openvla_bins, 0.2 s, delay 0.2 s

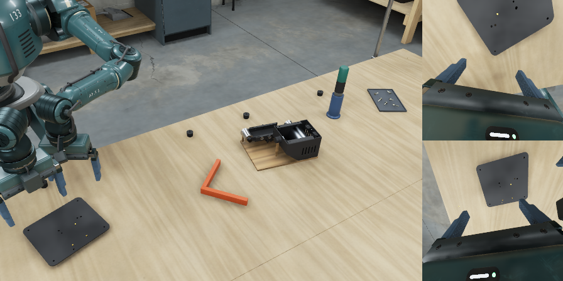R -378 139 856, 0 78 63, 70 -45 56, 110. L -354 90 1022, 0 78 63, -100 1 0, 110. Base. Camera 794, 0 -78 -63

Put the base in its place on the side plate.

132 150 125 129 167 160 255 128 128 128 128 128 128 255 128 128 128
